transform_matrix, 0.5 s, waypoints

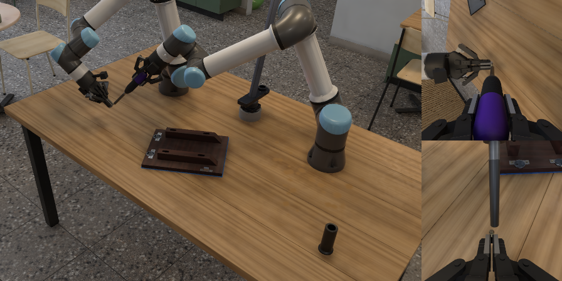R 464 -418 863, -33 57 -76, 87 50 0, 2. L 391 -287 996, 35 -57 -74, -38 64 -67, 31. Camera 1465 943 1866, -63 -50 -59, -64 77 4
right matrix: -0.376 0.866 -0.329 0.464 0.655 0.499 0.567 -0.418 0.655 -0.002 -0.755 0.863; gripper: 0.002
left matrix: -0.858 -0.375 0.351 0.391 -0.514 0.641 -0.571 -0.287 -0.010 -0.670 -0.743 0.996; gripper: 0.031

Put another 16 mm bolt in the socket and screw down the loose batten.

right matrix: -0.376 0.866 -0.329 0.465 0.655 0.500 0.566 -0.413 0.655 -0.003 -0.756 0.866; gripper: 0.000
left matrix: -0.858 -0.374 0.352 0.390 -0.513 0.639 -0.572 -0.287 -0.011 -0.672 -0.741 0.997; gripper: 0.021
